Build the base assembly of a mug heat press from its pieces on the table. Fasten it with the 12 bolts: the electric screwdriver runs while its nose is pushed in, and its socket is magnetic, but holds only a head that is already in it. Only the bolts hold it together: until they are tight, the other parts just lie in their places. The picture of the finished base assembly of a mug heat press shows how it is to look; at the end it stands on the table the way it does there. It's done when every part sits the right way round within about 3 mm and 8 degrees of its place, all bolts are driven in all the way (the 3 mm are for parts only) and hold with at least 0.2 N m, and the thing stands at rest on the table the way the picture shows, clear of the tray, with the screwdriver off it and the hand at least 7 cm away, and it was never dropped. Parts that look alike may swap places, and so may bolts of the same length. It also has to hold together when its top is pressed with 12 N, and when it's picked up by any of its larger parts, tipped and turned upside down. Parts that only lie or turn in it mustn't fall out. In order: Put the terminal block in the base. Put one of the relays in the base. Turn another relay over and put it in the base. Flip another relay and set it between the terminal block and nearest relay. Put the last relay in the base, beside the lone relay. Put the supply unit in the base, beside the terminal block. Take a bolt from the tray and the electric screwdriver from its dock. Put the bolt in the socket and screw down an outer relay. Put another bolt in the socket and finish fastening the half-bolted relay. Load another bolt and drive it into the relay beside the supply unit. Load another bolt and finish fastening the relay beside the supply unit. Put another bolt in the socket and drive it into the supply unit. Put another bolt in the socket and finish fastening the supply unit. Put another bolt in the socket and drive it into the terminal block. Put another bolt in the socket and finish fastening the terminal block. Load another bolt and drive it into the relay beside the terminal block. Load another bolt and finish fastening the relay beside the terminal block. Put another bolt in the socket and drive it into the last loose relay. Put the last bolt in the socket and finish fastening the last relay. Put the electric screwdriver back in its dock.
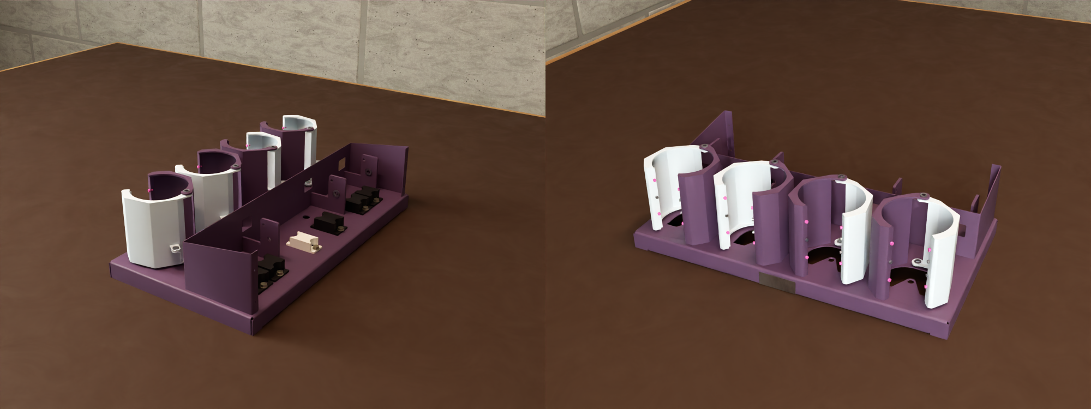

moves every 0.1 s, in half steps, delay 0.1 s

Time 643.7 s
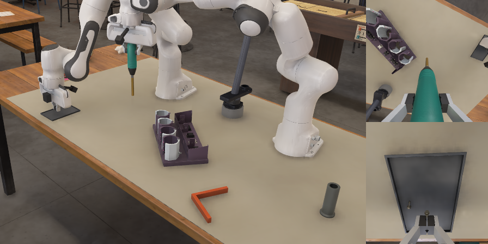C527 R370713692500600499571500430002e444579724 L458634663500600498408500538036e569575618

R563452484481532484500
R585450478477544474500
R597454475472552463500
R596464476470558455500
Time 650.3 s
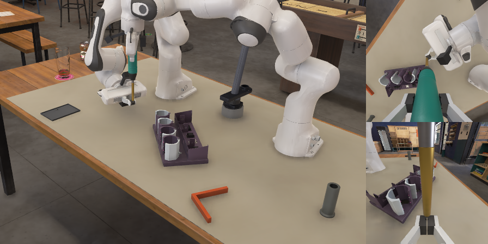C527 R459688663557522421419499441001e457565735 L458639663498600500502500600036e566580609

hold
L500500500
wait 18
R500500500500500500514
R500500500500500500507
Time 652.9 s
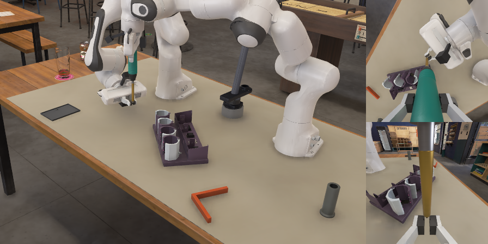C527 R459688663557522421419500441007e457565735 L458640663498600500507500600036e566580609

R496498505499500503500 L500496500500502500500
R491496515496498509500
R478494530491494524500
R465492545486488542500
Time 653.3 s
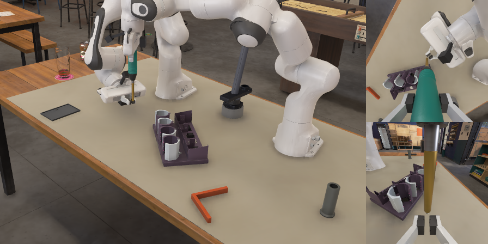C527 R457688665557523421420494440007e458564736 L458640663498600500508500600036e566580609

R453494550481484557504 L504498495
R448500542477478566500 L512496488
R448506530477474569500 L526496474
R448508523477472569500 L547496459e547470466
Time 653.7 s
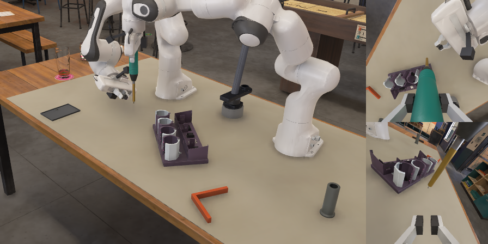C527 R447687674555535424440454435011e462561740 L460640662498600500508500600036e568579608

R449512520478470568500 L564496444
R451512516480468566500 L573494436
R453512515482464565500 L577492431501498497500e586460468
R456512516481462564500 L581492429501492497500
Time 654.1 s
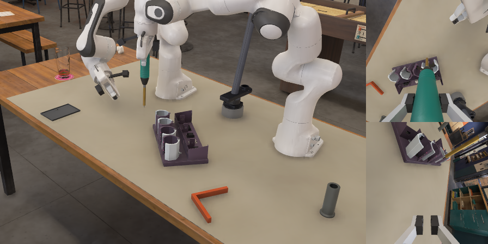C527 R435690679550551430494422438011e463560742 L476639648497600500507501600036e586569600

R457510515482460563500 L581492429501484497500e589470473
R459510514484458562500 L581492433499474498500
R461510513483456560500 L580492432501464497500
R460510515485454559500 L579492434501458497500e585496466
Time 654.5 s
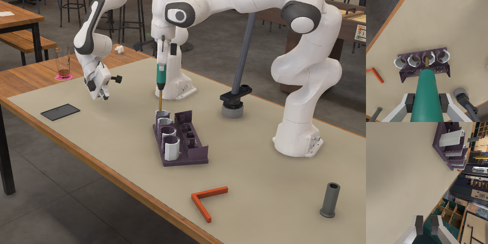C527 R426692682545564438548424457011e463560742 L492638634497600499490501599036e605563594

R460510515486452558500 L579498430501452497500
R461510513487448555500 L577508431501448497500
R463512513490446553500 L572524434501446497500
R465512515489446551500 L568542439502448499500
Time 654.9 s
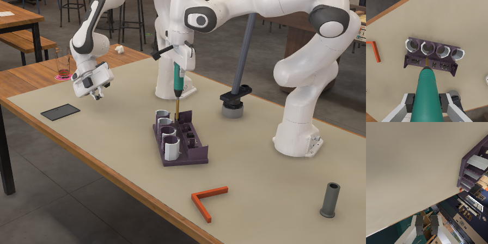C527 R419694685540574445582445486011e462561742 L507639621498600499458500591036e619564589

R462510514491444550500 L562558445502454499500
R463510516493442549500 L556568449502462499500
R462508514493440546500 L546568460499474498500
R460510515496438543500 L533564473499486498500
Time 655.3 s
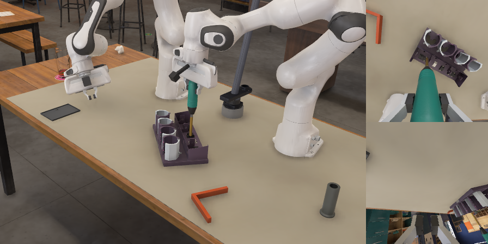C527 R409696688531585457593483533011e461561741 L520654609499600499431500572036e633566587

R457510515497436542500 L518554487500494500500
R459510514497434542500 L507540493
R459510514498434539500 L502524499
R459512514500434535500
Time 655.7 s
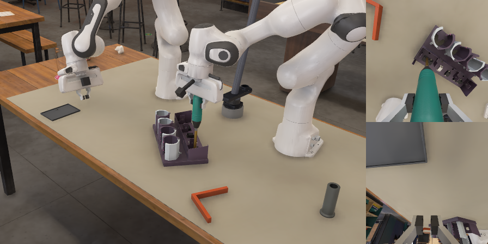C527 R401698691524591467571507570011e459563740 L522663607499600499429500570036e632566587

R457514515504432533500
R458516516506430532500
R454516517505430530500
R453518519507430526500
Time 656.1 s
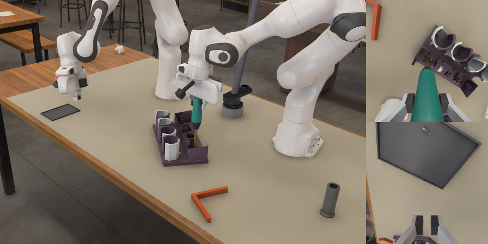C527 R392701694515597479523517596011e455565739 L522663607499600499429500570036e631566587

R449518520508430524500 L499498498500498500500
R449522520511428521500
R443528521512430519500 L500498500
R439532523512434516500
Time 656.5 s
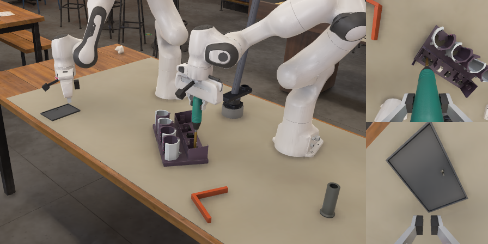C527 R381705698506599492468510594011e449569738 L522663607499600499428500570036e631566588

R443532526510446513500
R458524519508464509500
R474514511503482505500
R489506502
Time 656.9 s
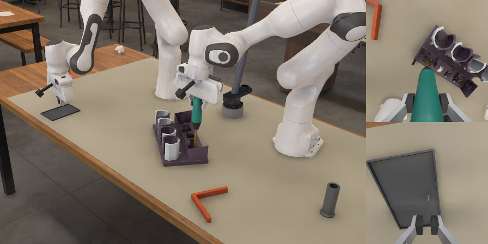C527 R371711702500600500436500577011e442575737 L522663607499600499428500570036e631566588

R497502502
hold
hold
hold
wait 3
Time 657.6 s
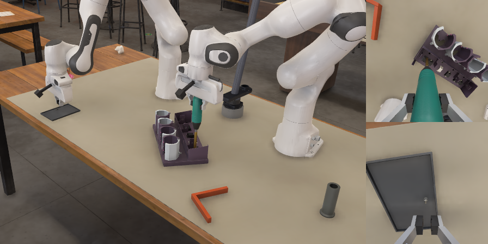C527 R370711702500600500436500577011e441576737 L522663607499600499428500570036e631566588

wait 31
R499502498504500502500
R493508493514504510500 L500502500
R490512487522508517500e517514436 L501504497
R492514486519508516500 L501504497
R494512490512504512500 L501504497
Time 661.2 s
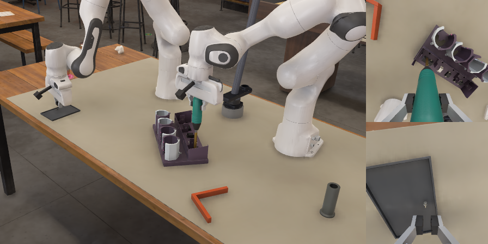C527 R369713700492599510440487579011e443578727 L522664607499600499428500570036e631566588

R496512498 L500504500
L500504500
R500504500 L500504500
hold
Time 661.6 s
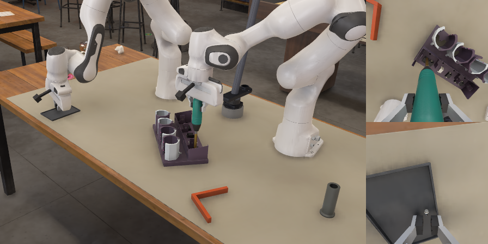C527 R368715700489598513441483579011e443579725 L522665607499600499428500570036e630566588

R502504499 L502504499
hold
hold
R500502500
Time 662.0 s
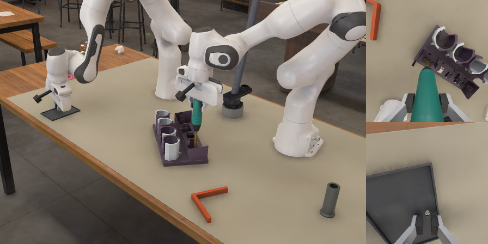C527 R368716700489598513441483579011e443580725 L522665607499600499428500570036e630566588

hold
R502504499
R500502500
R500502500
